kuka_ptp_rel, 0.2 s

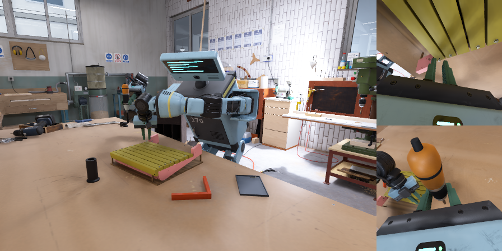R joints 97 54 -23 134 -114 93 40, 514 -247 1025, 78 28 -57, 33 -94 -1, 35. L joints 129 2 -88 68 -65 84 110, 512 -98 853, -28 -29 -91, 70 -71 1, 16. Torso joints 267. Base. Camera 1240 719 1153, -78 -59 -22, -60 80 0

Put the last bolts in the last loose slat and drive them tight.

R: PTP_REL {A1 0.83, A2 0.14, A3 -0.35, A4 -0.13, A5 0.38, A6 0.04, A7 0.19}
R: GRIP(0.0)
L: PTP_REL {A1 3.36, A2 4.67, A3 -1.34, A4 6.75, A5 0.54, A6 -1.51, A7 -2.05}
L: GRIP(12.9)
SET_torso({t1 -2.4})
